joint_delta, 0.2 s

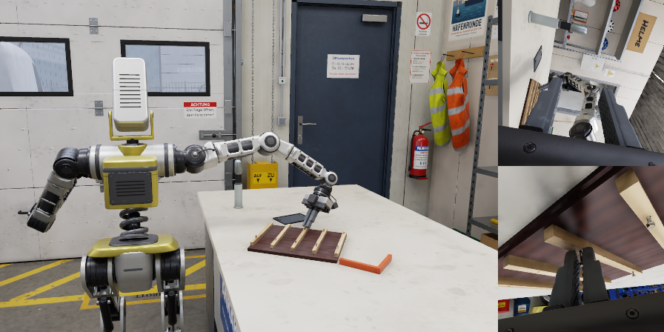R joints 151 75 99 50 0 87 -33, -30 -649 802, -32 54 -78, -87 -49 2, 6. L joints 22 29 -10 111 -65 72 36, 399 73 971, 0 -100 0, 0 0 100, 40. Torso joints 308. Base. Camera -1454 -124 1301, 96 -20 -17, -20 -98 0

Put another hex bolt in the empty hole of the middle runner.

R500500500500500500500515 L500500500500500500501500
